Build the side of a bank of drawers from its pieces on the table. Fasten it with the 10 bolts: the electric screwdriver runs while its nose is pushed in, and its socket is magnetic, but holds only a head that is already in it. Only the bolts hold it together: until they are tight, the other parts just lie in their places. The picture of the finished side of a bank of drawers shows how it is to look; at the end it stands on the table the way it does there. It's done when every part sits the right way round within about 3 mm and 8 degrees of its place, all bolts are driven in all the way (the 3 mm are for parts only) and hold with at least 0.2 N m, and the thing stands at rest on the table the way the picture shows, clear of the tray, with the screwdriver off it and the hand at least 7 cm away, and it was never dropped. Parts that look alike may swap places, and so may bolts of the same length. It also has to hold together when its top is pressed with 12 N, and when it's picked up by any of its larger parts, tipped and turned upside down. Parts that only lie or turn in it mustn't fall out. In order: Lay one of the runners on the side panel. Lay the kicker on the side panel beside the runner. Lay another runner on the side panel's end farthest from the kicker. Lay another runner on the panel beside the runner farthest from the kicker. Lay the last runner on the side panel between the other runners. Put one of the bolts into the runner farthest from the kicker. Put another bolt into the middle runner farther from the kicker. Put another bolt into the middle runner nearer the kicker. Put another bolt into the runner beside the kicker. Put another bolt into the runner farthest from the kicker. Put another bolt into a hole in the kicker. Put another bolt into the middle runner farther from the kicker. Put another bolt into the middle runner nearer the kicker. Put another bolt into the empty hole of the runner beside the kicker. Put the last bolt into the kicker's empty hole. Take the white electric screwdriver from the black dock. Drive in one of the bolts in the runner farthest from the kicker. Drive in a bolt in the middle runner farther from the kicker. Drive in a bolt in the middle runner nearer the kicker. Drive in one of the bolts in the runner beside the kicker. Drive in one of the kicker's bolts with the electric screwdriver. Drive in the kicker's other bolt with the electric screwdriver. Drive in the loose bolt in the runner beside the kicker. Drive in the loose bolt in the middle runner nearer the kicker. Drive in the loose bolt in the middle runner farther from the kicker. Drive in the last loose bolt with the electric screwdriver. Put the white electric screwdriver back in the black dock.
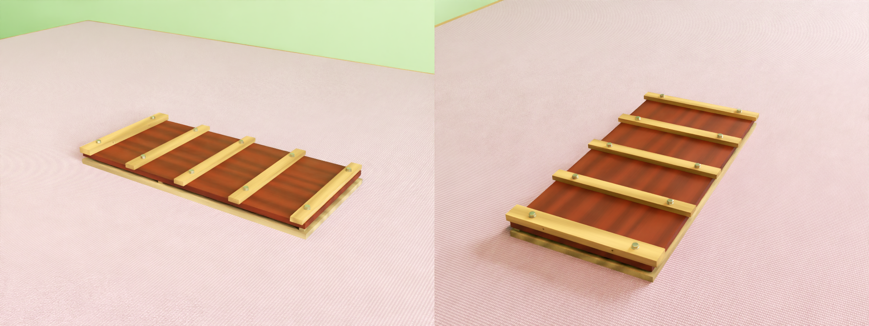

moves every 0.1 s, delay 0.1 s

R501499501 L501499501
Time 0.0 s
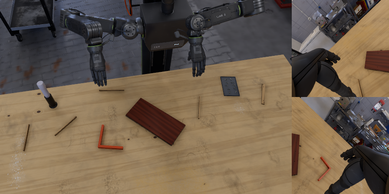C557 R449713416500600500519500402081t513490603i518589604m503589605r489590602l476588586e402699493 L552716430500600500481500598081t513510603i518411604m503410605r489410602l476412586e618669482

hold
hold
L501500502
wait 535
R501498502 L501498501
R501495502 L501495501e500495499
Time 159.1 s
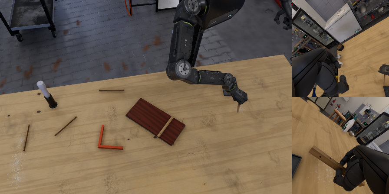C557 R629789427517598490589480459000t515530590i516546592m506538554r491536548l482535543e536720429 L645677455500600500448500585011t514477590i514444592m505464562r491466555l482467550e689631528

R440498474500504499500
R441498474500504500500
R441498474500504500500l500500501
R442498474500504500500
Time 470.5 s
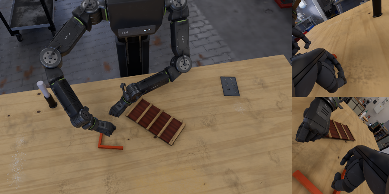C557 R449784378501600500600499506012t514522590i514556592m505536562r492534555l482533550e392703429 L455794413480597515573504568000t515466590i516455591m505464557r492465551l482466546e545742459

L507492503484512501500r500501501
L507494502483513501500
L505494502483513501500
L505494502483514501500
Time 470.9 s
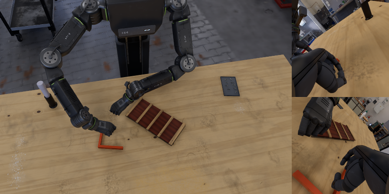C557 R449783378501600500600500506012t514522590i514556592m505536562r492534555l482533550e392703429 L457792413480598499582517555000t515466590i516455591m505464558r492466552l482467547e550742460

L505494502482514500500m500500501
L506495502482514500500l500500501
L505495503483514500500r500500501
L505495503483515500500
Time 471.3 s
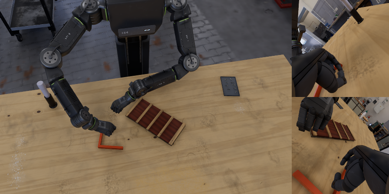C557 R449784378501600500600500506012t514522590i514556592m505536562r492534555l482533550e392703429 L458790413478596481590527535000t515466590i516455591m505464559r492466552l482467547e555740460

L505495502483515499500
L505495502483515499500
L505496502484515499500
L506496502484515499500
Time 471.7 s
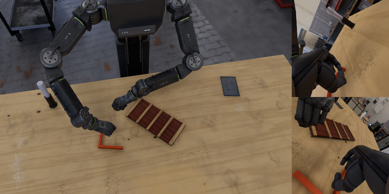C557 R449784378501600500600500506012t514522590i514556592m505536562r492534555l482533550e392703429 L460788413474590465594531511000t515466590i516455591m505464559r492466553l482467548e559737458

L506497502484515499500
L506497502484516500500
L507498502484516499500
L508498502484516499500
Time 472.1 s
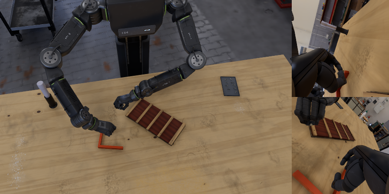C557 R449783378500600500600500506012t514522590i514556592m505536562r492534555l482533550e392703429 L461787413467582453594530486000t515466590i516455591m505464559r492466553l482467548e562731454

L508499502484516499500
L509499502484516499500
L509499502485516499500
L509500503485516499500
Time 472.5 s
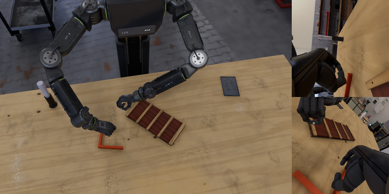C557 R449784378500600500600500506012t514522590i514556592m505536562r492534555l482533550e392703429 L464786413458572445590524462000t515466590i516455591m505464559r492466553l482467548e563723449

L509501503485516499500
L510502503485516500500
L511502503485516500500
L511502503485517499500
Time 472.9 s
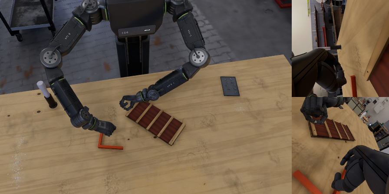C557 R449784378501600500600500506012t514522590i514556592m505536562r492534555l482533550e392703429 L467787414447562442580514442000t515466590i516455591m505464559r492466553l482467548e563718446

L512503502485516499500
L512504502485516499500
L512506502486515500500
L510509502489512500500
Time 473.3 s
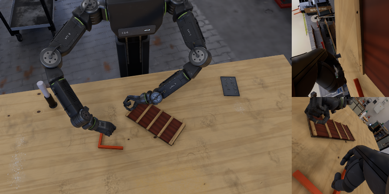C557 R449784378500600500600500506012t514522590i514556592m505536562r492534555l482533550e392703429 L471788415436551443567501425000t515466590i516455591m505464559r492466553l482467548e563714445

L507512502492509500500
L504515503495506499500
L502514502
L501513501
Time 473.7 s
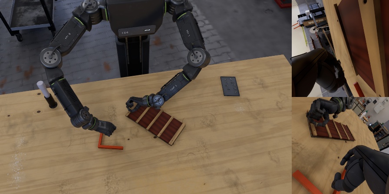C557 R449783378500600500600500506012t514522590i514556592m505536562r492534555l482533550e392703429 L473792415430546446558493419000t515466590i516455591m505464559r492466553l482467548e562716445

L501509500
L501505500
hold
hold
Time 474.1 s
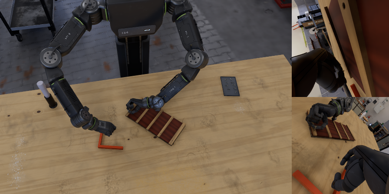C557 R449783378500600500600500506012t514522590i514556592m505536562r492534555l482533550e392703429 L473795415430546446558493419000t515466590i516455591m505464559r492466553l482467548e560718446

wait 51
R501500501 L500500502
R501502501 L500502502
R501503501 L500504501
L501503501
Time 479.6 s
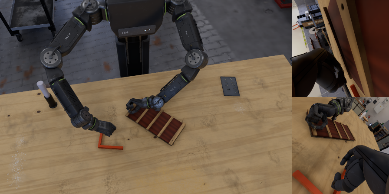C557 R449784378500600500600500506012t514522590i514556592m505536562r492534555l482533550e392703429 L473796415430546446558493419000t515466590i516455591m505464559r492466553l482467548e560719446

R500501501
hold
hold
hold
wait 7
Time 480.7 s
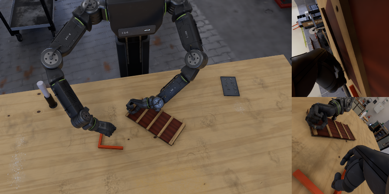C557 R449785378500600500600500506012t514522590i514556592m505536562r492534555l482533550e392704429 L473797415430546446558493419000t515466590i516455591m505464559r492466553l482467548e560719446

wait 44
B501500500
hold
R501499501
hold
hold
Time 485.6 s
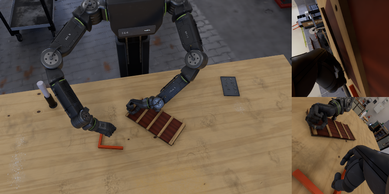C557 R449785378500600500600500506012t514522590i514556592m505536562r492534555l482533550e392704429 L473797415430546446558493419000t515466590i516455591m505464559r492466553l482467548e560719446

hold
hold
hold
hold
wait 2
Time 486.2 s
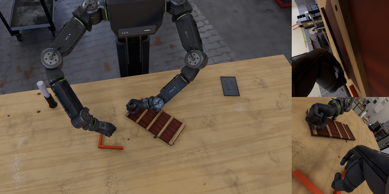C557 R449785378500600500600500506012t514522590i514556592m505536562r492534555l482533550e392704429 L473797415430546446558493419000t515466590i516455591m505464559r492466553l482467548e560719446

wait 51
Li499500500
Lt500501500i500499500
Lt500502500i500498500
Lt500503500i500497500
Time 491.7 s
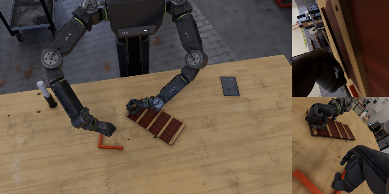C557 R449785378500600500600500506012t514522590i514556592m505536562r492534555l482533550e392704429 L473797415430546446558493419000t515466590i516454591m505464559r492466553l482467548e560719446

Lt500505500i499495500m500500502r500500501l500500501
Lt500505501r500500502l500500502
Lm500500502
Li500498501
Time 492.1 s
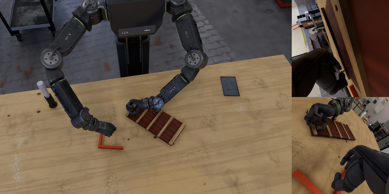C557 R449785378500600500600500506012t514522590i514556592m505536562r492534555l482533550e392704429 L473797415430546446558493419003t515472590i515450591m505464561r492466554l482467549e560719446

Lm500500501r500500501
hold
hold
hold
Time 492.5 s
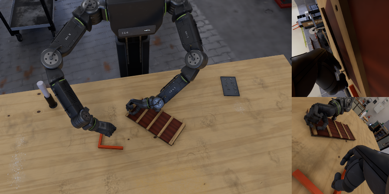C557 R449785378500600500600500506012t514522590i514556592m505536562r492534555l482533550e392704429 L473797415430546446558493419005t515473591i515448592m505464562r492466555l482467550e560719446

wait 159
L501497501
L501493501
L504490502501498500500
L509488504502496500500
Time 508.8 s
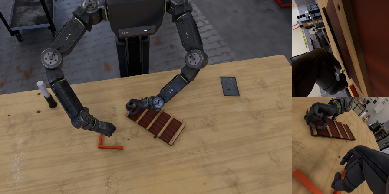C557 R449785378500600500600500506012t514522590i514556592m505536562r492534555l482533550e392704429 L473796415430546446558493419005t515473591i515448592m505464562r492466555l482467550e560719445

L516488507504492500500
L525489509506488500500
L532492511508485500500
L537495513510482500500
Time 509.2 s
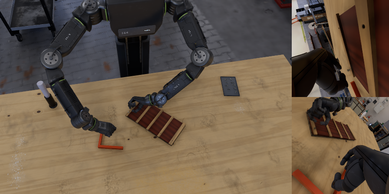C557 R449785378501600500600499506012t514522590i514556592m505536562r492534555l482533550e392704429 L478792416435549442565496424005t515473591i515448592m505464562r492466555l482467550e568716448

L540497515511481501500
L542498516511480501500
L543499516510480502500
L542499516510480502500
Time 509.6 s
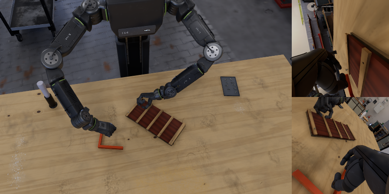C557 R449785378501600500600499506012t514522590i514556592m505536562r492534555l482533550e392704429 L492791421449557435581505441005t515473591i515448592m505464562r492466555l482467550e583717459

L542499516511480502500
L541499515511480503500
L542499515511480503500
L542499515510480504500
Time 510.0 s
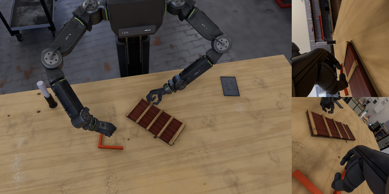C557 R449785378500600500600500506012t514522590i514556592m505536562r492534555l482533550e392704429 L508791426465565433592514464005t515473591i515448592m505464562r492466555l482467550e595719475

L543499516510480504500
L544498516510480504500
L545498516511480505500
L546498516511480505500
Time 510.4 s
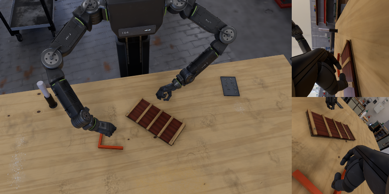C557 R449785378500600500600500506012t514522590i514556592m505536562r492534555l482533550e393704429 L524790431478573435597521491005t515473591i515448592m505464562r492466555l482467550e603719492

L546498516511481506500
L546498516511481506500
L546498515511481506500e510477524
L547499515512481506500
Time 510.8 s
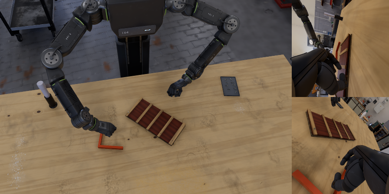C557 R449785378500600500600500506012t514522590i514556592m505536562r492534555l482533550e393704429 L540790437488580442595527517005t515473591i515448592m505464562r492466555l482467550e608713506

L549500516512481506500
L551500517512482507500
L552499517512482507500
L553499516513483508500
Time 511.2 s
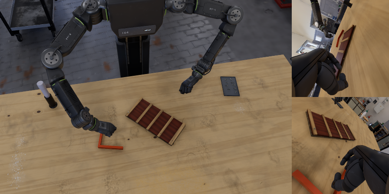C557 R449785378500600500600500506012t514522590i514556592m505536562r492534555l482533550e393704429 L558790443493588452585530543005t515473591i515448592m505464562r492466555l482467550e611704513

L553500514514483508500
L553501514514483508500
L553501513514484508500
L553502513514484508500
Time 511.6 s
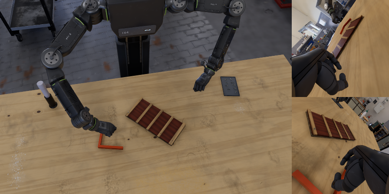C557 R449785378500600500600500506012t514522590i514556592m505536562r492534555l482533550e393704429 L578790448493594466570529565005t515473591i515448592m505464562r492466555l482467550e612696518

L554502512515485508500
L555502512516485509500
L558503511517485509500
L560505510517486509500
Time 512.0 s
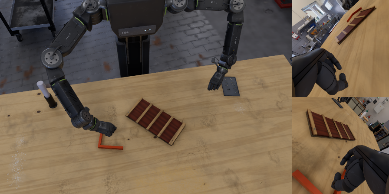C557 R449785378500600500600500506012t514522590i514556592m505536562r492534555l482533550e393704429 L597791453487598482554522581005t515473591i515448592m505464562r492466555l482467550e612694520

L560507509517487508500
L557507508516488507500
L549505507514490506500
L538504505512492505500
